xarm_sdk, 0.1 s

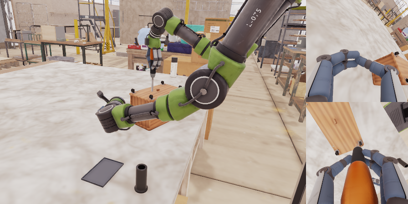R 642 -154 347, 0 0 -100, -89 46 0, 19, tips 0 -18 144, 12 20 147, -12 17 146. L 701 130 189, 81 -40 -42, -17 -86 49, 0, tips 0 4 129, 12 -3 130, -12 -5 131. Base. Camera 69 776 565, 48 -80 -35, -85 -53 4
right.set_servo_cartesian([641.6, -153.5, 346.8, -179.7, -0.1, -117.2])
right.set_gripper_position(130)
right.move_thumb(0.0, -17.7, 144.2)
right.move_index(11.5, 19.9, 146.5)
right.move_middle(-11.5, 17.5, 146.3)
left.set_servo_cartesian([700.7, 130.2, 189.3, 130.7, -49.7, 30.7])
left.set_gripper_position(0)
left.move_thumb(0.0, 4.4, 129.2)
left.move_index(11.5, -3.4, 130.1)
left.move_middle(-11.5, -4.6, 130.8)
base.move(0.0, 0.0, 0.0)

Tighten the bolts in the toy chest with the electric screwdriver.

right.set_servo_cartesian([643.0, -153.3, 329.9, -179.6, -0.1, -117.1])
right.set_gripper_position(30)
right.move_thumb(0.0, 1.8, 135.8)
right.move_index(11.5, 1.4, 139.5)
right.move_middle(-11.5, 1.2, 139.6)
left.set_servo_cartesian([700.5, 130.2, 189.6, 130.7, -49.8, 30.7])
left.move_thumb(0.0, 4.4, 129.3)
left.move_index(11.5, -2.1, 129.1)
left.move_middle(-11.5, -3.1, 130.7)
base.move(0.2, -0.1, 0.0)
